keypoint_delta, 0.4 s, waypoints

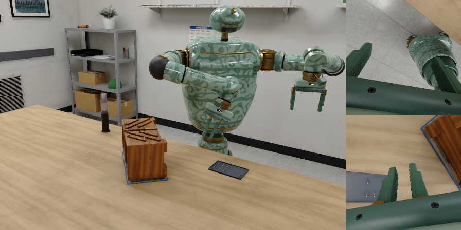R 149 451 1107, -40 89 -23, -91 -36 21, 20. L 563 354 1183, 0 100 1, -98 0 18, 100. Base. Camera 626, 1 32 95, 100 -2 0

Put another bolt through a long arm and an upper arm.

R562611550503458417506478438 L500500500500500500500500499 B500500500
